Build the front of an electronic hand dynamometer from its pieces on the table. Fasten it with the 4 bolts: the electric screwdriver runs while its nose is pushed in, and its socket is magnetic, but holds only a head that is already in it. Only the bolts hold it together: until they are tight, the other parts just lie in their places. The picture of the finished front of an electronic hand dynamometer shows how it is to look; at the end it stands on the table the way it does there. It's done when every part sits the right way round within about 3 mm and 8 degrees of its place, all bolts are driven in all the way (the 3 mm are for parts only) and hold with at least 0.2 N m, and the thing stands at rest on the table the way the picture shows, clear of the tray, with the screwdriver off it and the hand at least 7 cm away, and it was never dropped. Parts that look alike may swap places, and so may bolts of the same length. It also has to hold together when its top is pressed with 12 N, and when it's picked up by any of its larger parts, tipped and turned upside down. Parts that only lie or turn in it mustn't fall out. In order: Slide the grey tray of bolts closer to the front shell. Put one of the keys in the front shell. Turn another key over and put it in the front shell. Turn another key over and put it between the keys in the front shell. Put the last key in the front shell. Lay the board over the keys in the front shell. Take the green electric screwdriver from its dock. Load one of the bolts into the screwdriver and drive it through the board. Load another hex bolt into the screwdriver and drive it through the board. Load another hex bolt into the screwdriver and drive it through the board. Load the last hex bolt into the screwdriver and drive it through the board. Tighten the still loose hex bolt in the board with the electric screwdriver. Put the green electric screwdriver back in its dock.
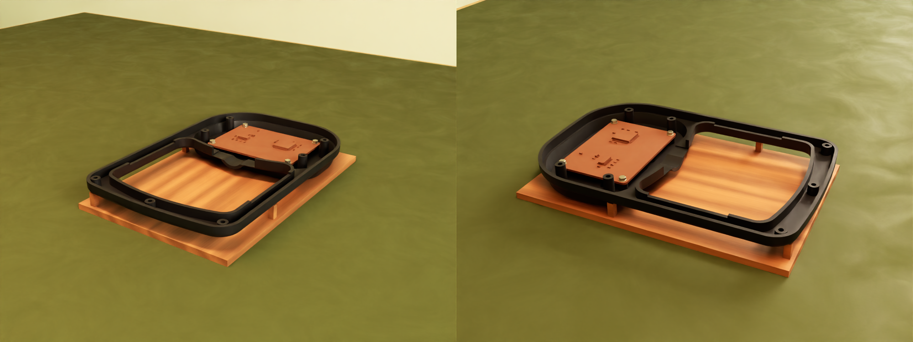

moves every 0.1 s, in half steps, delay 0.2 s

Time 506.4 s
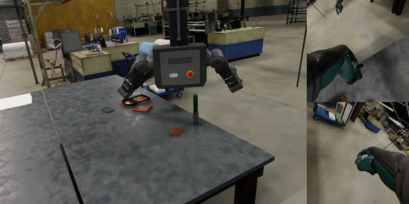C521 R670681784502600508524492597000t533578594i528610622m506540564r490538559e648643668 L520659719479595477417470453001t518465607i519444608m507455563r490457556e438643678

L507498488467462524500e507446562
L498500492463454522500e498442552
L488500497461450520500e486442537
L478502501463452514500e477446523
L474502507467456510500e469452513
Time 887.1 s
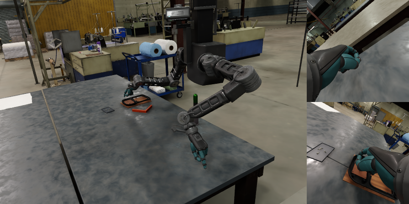C521 R436677728480598498448491585000t533578595i529610621m505540564r490538559e536650753 L548681492505600491452510587000t533422595i529390621m505460564r490462559e608585510

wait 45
Lt500501502m500500501
Lt499515515i498501501m500501512r500502505
Lt494544530i495505503m500490541r500502527
Lt489567528i493504503m499459556r499479555
Lt486572513i495506503m499436545r498443555
Lt488547499i497501500m499446519r498432532
Lt492525495r499458508
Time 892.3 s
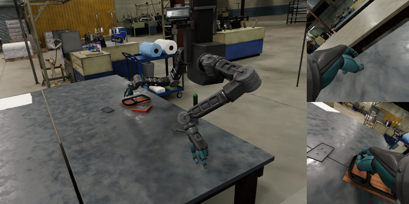C521 R436677728481598498448491585000t533578595i529610621m505540564r490538559e536650753 L548681492505600491452510587026t528462624i524393624m505450606r490464590e608585510

Lm500490499r500485499
Lr500491498
hold
hold
Lr500499500
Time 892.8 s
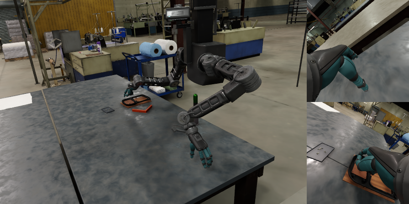C521 R436677728481598498448491585000t533578595i529610621m505540564r490538559e536650753 L548681492505600491452510587096t515512623i521399626m504394625r488398623e608585510

B499500500
B496499498
B491497496
B485495493
B479494491
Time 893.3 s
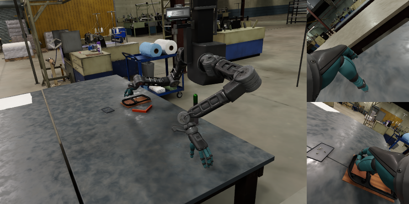C521 R436677729480598498449491585000t533578595i529610621m505540564r490538559e537650753 L548681492505600491453510588096t515512623i521399626m504394625r488393622e608585510

B473492489
B468490487
B463488484
B458486482
B454483480
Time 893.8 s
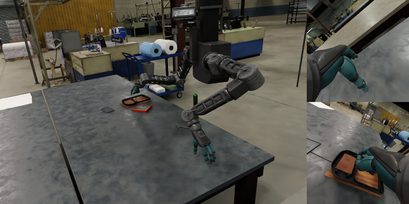C521 R452677741480598499452491587000t533578595i529610621m505540564r490538559e551650761 L554681501504600491456510589096t515512623i521399626m504394625r488393622e614585516

B450481478
B446480477
B442478475
B440474474
B438472472
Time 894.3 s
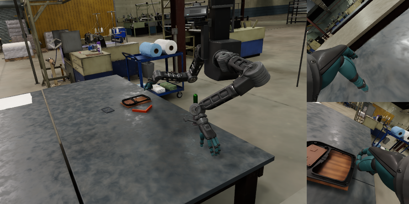C521 R482677766480598500459491591000t533578595i529610621m505540564r490538559e582650776 L565681518504600491463510592096t515512623i521399626m504394625r488393622e626585527

B436470472
B434468471
B433466470
B433464470
B434461470
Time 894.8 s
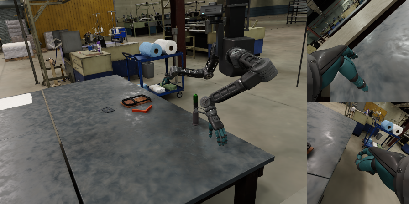C521 R525677797481598502468491594000t533578595i529610621m505540564r490538559e624650797 L582681542503600491473510596096t515512623i521399626m504394625r488393622e643585545

B435460470
B435460469
B437459470
B440457471
B443457472
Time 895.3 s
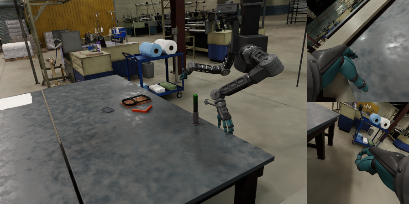C521 R573677830481598505479491597000t533578595i529610621m505540564r490538559e671650819 L601681571502600490484510598096t515512623i521399626m504394625r488393622e662585566

B445459472
B449460473
B453460475
B456462477
B460464478
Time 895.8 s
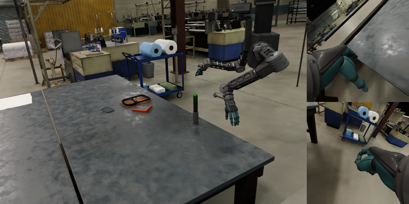C521 R618677859482598506489492599000t533578595i529610621m505540564r490538559e715650837 L619681597501600490494510599096t515512623i521399626m504394625r488393622e680585587

B464466480
B468469482
B472473484
B476476486
B480480488
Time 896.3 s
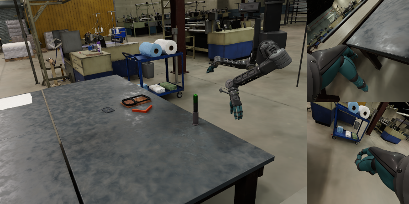C521 R650677880482598508496491600000t533578595i529610621m505540564r490538559e747650851 L633681619500600490501510600096t515512623i521399626m504394625r488393622e693585604

B485484491
B489488493
B493492496
hold
hold
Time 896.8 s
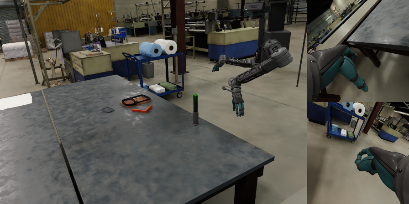C521 R666677889482598509500491600000t533578595i529610621m505540564r490538559e764650857 L639681629500600490505510599096t515512623i521399626m504394625r488393622e700585612

hold
hold
hold
hold
hold
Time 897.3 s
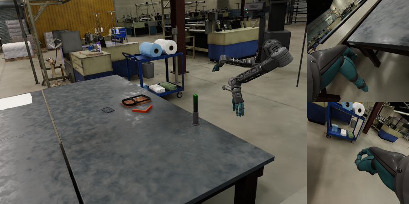C521 R666677889482598509500491600000t533578595i529610621m505540564r490538559e765650857 L639681629500600490505510599096t515512623i521399626m504394625r488393622e700585613

hold
hold
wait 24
L498500500498502500500
L494498502494506498500
L488494503488512497500
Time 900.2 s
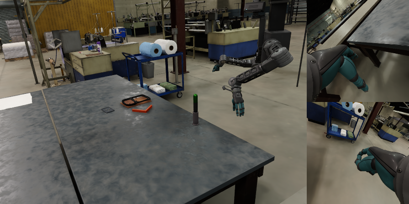C521 R666677889482598509500491600000t533578595i529610621m505540564r490538559e765650858 L639681629500600490505510599096t515512623i521399626m504394625r488393622e700585613

L480492503480518497500
L476492503476524495500
L472490505474526495500
L472490505472526495500
L472490503472526495500
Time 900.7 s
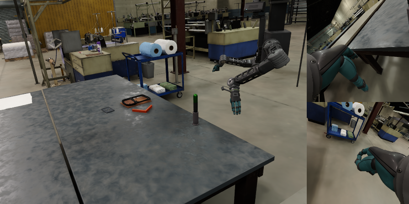C521 R666677889482598509500491600000t533578595i529610621m505540564r490538559e765650857 L635679629500597475520524595096t515512623i521399626m504394625r488393622e696587614

L474490503472526493500
L474492503472526493500
L474492505474528495500
L474492505474528495500
L474490501472526495500
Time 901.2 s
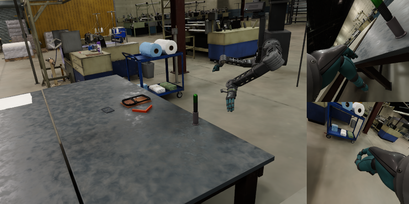C521 R666677889482598509500491600000t533578595i529610621m505540564r490538559e765650857 L628677629497588452543544579096t515512623i521399626m504394625r488393622e690591617

L474492501472526495500
L474492503472528495500
L476492503474528495500
L474492503474526495500
L474492501472526495500
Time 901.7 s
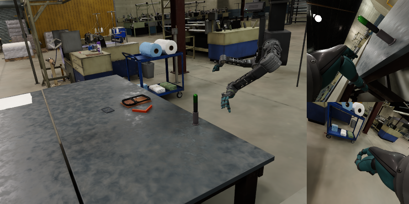C521 R666677889482598509500491600000t533578595i529610621m505540564r490538559e765650857 L620674629487574434563558552096t515512623i521399626m504394625r488393622e686594619

L474492501472528495500
L476494501474528495500
L476494499474526495500
L474492499472526495500
L472492501472528495500
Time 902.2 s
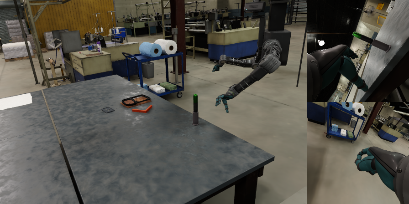C521 R666677889482598509500491600000t533578595i529610621m505540564r490538559e765650857 L613671629473558423575563521096t515512623i521399626m504394625r488393622e686595620

L474492499474528493500
L476494499474526493500
L474492499472526495500
L474492501472528495500
L474492501474528495500
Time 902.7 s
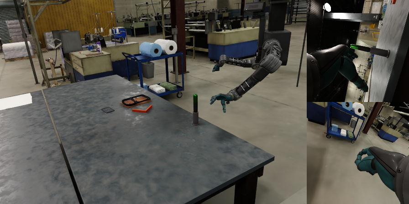C521 R667677889482598509500491600000t533578595i529610621m505540564r490538559e765650858 L605668629457540419579559487096t515512623i521399626m504394625r488393622e687595619

L476494499474528495500
L476492499474526495500
L476490497474526493500
L474490497472528493500
L474492495472528495500
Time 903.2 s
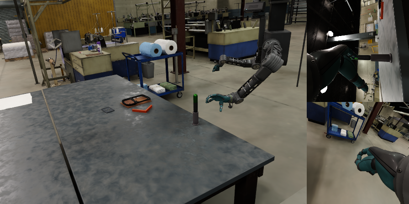C521 R666677889482598509500491600000t533578595i529610621m505540564r490538559e765650858 L598666629439523424575548454096t515512623i521399626m504394625r488393622e689594618

L474492495474528495500
L474492497474526495500
L474492497474526495500
L474492497474528493500
L474490495472528493500
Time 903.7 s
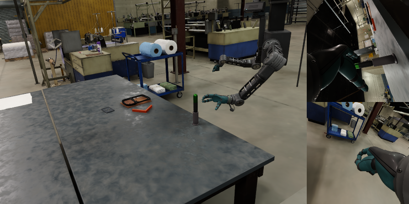C521 R666677889482598509500491600000t533578595i529610621m505540564r490538559e765650858 L591663629423509437562530427096t515512623i521399626m504394625r488393622e692592616

L474490495472526495500
L476490497476526495500
L478490499478524495500
L484492497484518495500
L488494497488510497500
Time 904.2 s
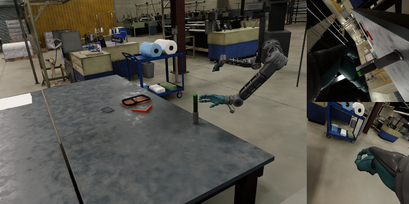C521 R666677889482598509500491600000t533578595i529610621m505540564r490538559e765650858 L584660628410501457543507410096t515512623i521399626m504394625r488393622e694590615

L494498500494506498500
hold
L500500500
hold
hold
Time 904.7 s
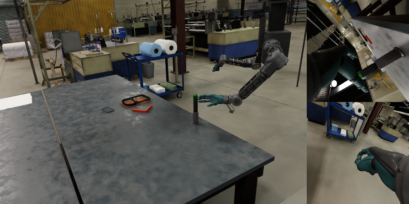C521 R666677889482598509500491600000t533578595i529610621m505540564r490538559e765650858 L581659628407500463537499407096t515512623i521399626m504394625r488393622e694589615

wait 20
L492502496
L476510489
L461516484
L449520482
L447518479
L451512480e457522524
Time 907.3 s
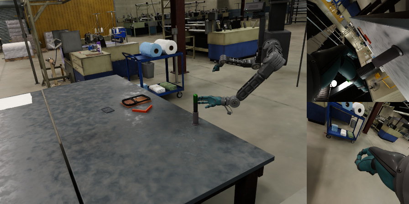C521 R666677889482598509500491600000t533578595i529610621m505540564r490538559e765650858 L576661626407500463537500407096t515512623i521399626m504394625r488393622e691592617

L455506478
L453500480
L455502482500498500500
L455500484
L457500484
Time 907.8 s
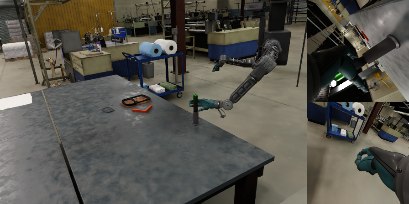C521 R666677889482598509500491600000t533578595i529610621m505540564r490538559e765650857 L563664620407500463537500407096t515512623i521399626m504394625r488393622e681598623

L461498484
L473500489
L486500495
hold
L500500500
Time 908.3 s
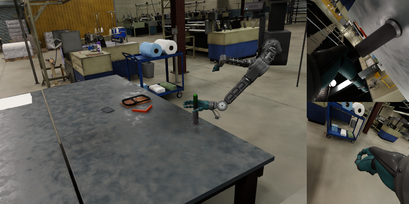C521 R666677889482598509500491600000t533578595i529610621m505540564r490538559e765650857 L554663617407500463537500407096t515512623i521399626m504394625r488393622e673603630

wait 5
Lt502497501i501503501m500502500
Lt508481504i501537497m500519498r500512502
Lt514450498i500561473m501557478r500546494
Lt516434484i499551443m501561450r502566465
Lt511446477i500519444m499539448r503552441
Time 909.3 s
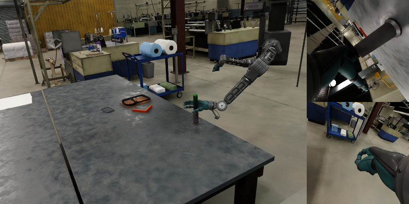C521 R666677889482598509500491600000t533578595i529610621m505540564r490538559e765650857 L553664617407500463537500407086t518507625i521411628m504400625r488396622e673603630

Lt505472483i500498468m500510467r502522450
Li500496488m501500485
Lt501496495i500495491m500499490r500499492
Lt500495496i500494491m500498491r500498493
Lt500496496i500494491m500496492r500498492
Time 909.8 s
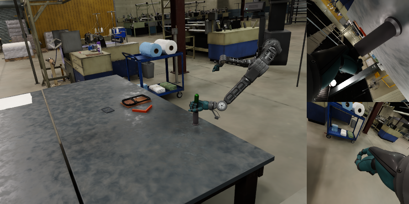C521 R666677889482598508500491600000t533578595i529610621m505540564r490538559e765650857 L553663616407499463537500407000t534441608i521462571m505462572r490465567e673603630

Lt500498498i500493490m500496491r500498491
Lt500497498m500496491r500497490
Li500492490m500495490
Li500491489r500496490
Lm501494490r500495490
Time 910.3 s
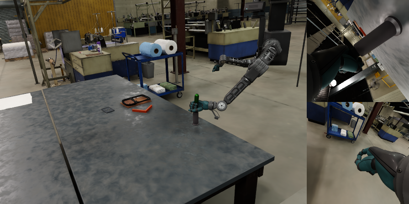C521 R666677889482598509500491600000t533578595i529610621m505540564r490538559e765650857 L553663616407499463537500407000t535437603i520463569m505463569r490466565e672603630

Li501490489m501493490r500495489
L506488502m500493490
L506468502m500492489r499494489
L506446500m500491489
L502436498
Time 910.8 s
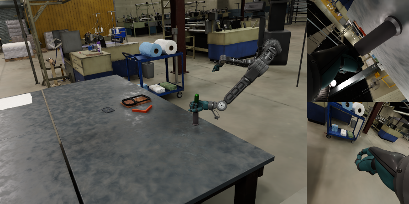C521 R666677889482598509500491600000t533578595i529610621m505540564r490538559e765650857 L553663616407499463537499407000t535437603i520463568m506463568r491466563e673603630

L500432498
L500436500m500491490r500494489
L500436500
L498438500
L498444500
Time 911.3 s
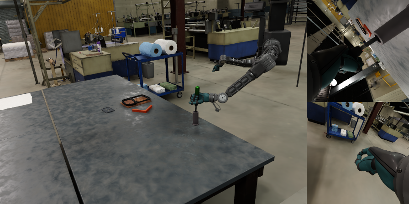C521 R666677889482598508500491600000t533578595i529610621m505540564r490538559e765650857 L554648617407499462538500407000t535437603i520463568m506463567r491466563e680594623

L500456500
L500472500
hold
L498496500
Li500490489
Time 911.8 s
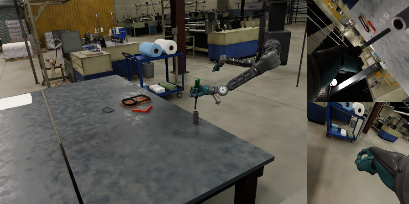C521 R667677889482598509500491600000t533578595i529610621m505540564r490538559e765650857 L554635617407500463537500407000t535437603i520463568m506463567r491466563e686590619

Lr499494489
hold
L500498500502500498500m499491491
Li500490490
hold
hold
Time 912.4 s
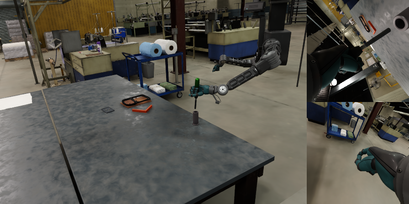C521 R667677889482598509500491600000t533578595i529610621m505540564r490538559e765650857 L554635617407500463537500407000t535437603i520463568m505464567r490466563e686590619

hold
hold
Li501490490
hold
Lm500490491
hold
hold
hold
Lm501491491
hold
hold
hold
hold
hold
Lm500491491r500493489
hold
hold
Lm499491491
hold
hold
hold
hold
hold
hold
hold
hold
Lm500491491
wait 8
Lr499494488
hold
Lm501491491
hold
hold
Lr499493489
hold
Lm500491491
hold
hold
Li501490491m499491491
hold
hold
Lr500493489
hold
hold
hold
hold
Lr499493490
Li500490490
hold
hold
hold
Lm501491490
hold
hold
hold
Li501490490
hold
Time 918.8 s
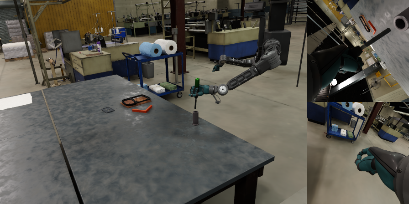C521 R667677889482598509500491600000t533578595i529610621m505540564r490538559e765650857 L554635617407500463537500407000t535437603i520463568m505463568r491466563e686590619

hold
Lm499491491
Lr500493489
hold
hold
hold
hold
hold
hold
hold
hold
Lm500490491
hold
hold
hold
hold
hold
hold
Lr499494489
hold
hold
hold
hold
Lm501491491
hold
hold
hold
hold
Lm500491490
hold
hold
Lm499491491
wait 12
Lr500493489
Lm500490491
hold
hold
Rt499492509i497499501m500500501
Rt496469525i492498502m500501504r500500501
Rt491444531i490495503m501502507r500501504
Rt485425519i492496502m501501507r500501505
Rt486440504i493497501m501501506r500501504
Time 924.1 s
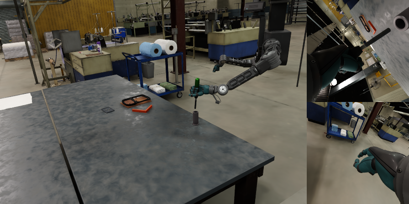C521 R667677889482598509500491600000t531560613i524609622m505541566r490538559e765650857 L554635617407500463537500407000t535437603i520463568m505463568r491466562e686590619

Rt491468497i496499500m500502504r500502504
Rt496486496
hold
hold
Lm501491491
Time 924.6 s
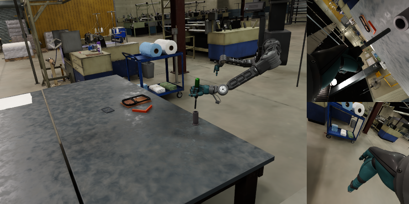C521 R667677889482598509500491600068t515490624i515603625m506544574r490540566e765650857 L554635617407500463537500407000t535437603i520463568m505463568r491466562e686590619

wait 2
B501501500
Lm500491491 B503504502
B507508504
Lr499494489 B511512507
Lm499491491 B515516509
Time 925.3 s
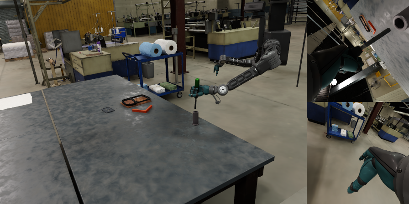C521 R665677888482598509500491600070t515488623i515602625m506544574r490540566e764650857 L553635616407500462538500407000t535437603i520463568m506463568r491466562e685590618

B519521511
B523525513
B528528515
B531532518
B535535519
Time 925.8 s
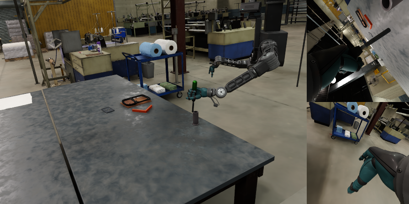C521 R648677878482598508496491600070t515488623i515602625m506544574r490540566e750650851 L546635601409500459541500409000t535437603i520463568m505463568r490466562e679590610

L500498496 B539537521
B542540523
B545543524
B549543525
Li500490489 B553544526
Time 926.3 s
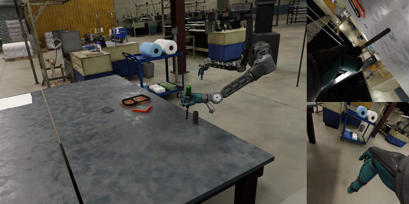C521 R613677857482598507488491599070t515488623i515602625m506544574r490540566e719650839 L533635574412500452548500412000t535437603i520463568m505463568r490466562e666590593

B555545528
B557546528
B559546529
B562545529
B563543529
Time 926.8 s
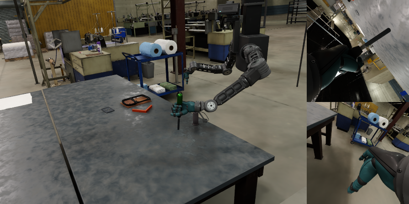C521 R569677828481598505479491597070t515488623i515602625m506544574r490540566e676650821 L517635538417500444556500417000t535437603i520463568m505463568r490466562e647590571

Lm501491491 B564542529
Li501490490 B564541529
B564539529
Lr500493489 B563536528
B562534527
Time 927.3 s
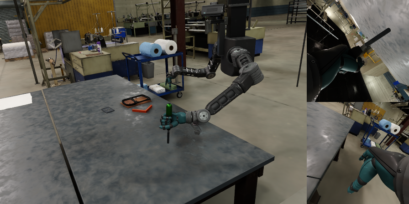C521 R522677796481598503469491595070t515488623i515602625m506544574r490540566e629650799 L501635502424500435565500424000t535437603i520463568m506463568r490466562e627590548

B561532526
Lm499491491 B559529526
B556526524
B553524522
B549521521
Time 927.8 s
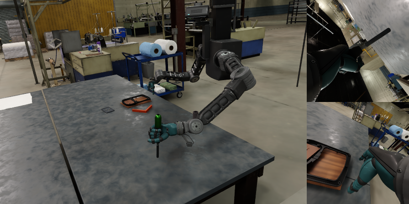C521 R480677765480598501459491591070t515488623i515602625m506544574r490540566e587650779 L488635470431500428572500431000t535437603i520463568m505463568r491466562e609590528

B545518519
B541516517
Lr499493489 B536514515
B531511513
B526509511
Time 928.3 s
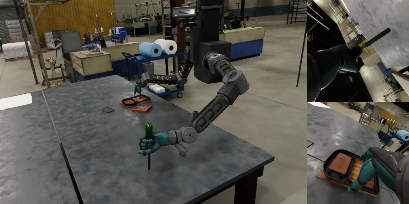C521 R451677743480598499453491588070t515488623i515602625m506544574r490540566e555650762 L480635449436500423577500436000t535437603i520463568m505463568r491466562e596590515

B521507509
B515505507
B509503504
B504502501
Lm500491491
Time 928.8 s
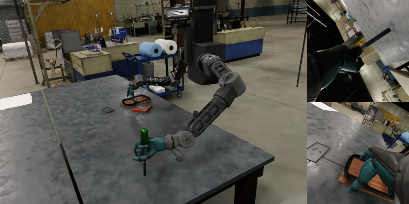C521 R437677732480598499450491586070t515488623i515602625m506544574r490540566e539650754 L476635440438500421579500438000t535437603i520463568m505463568r491466562e590590508

hold
hold
hold
hold
hold
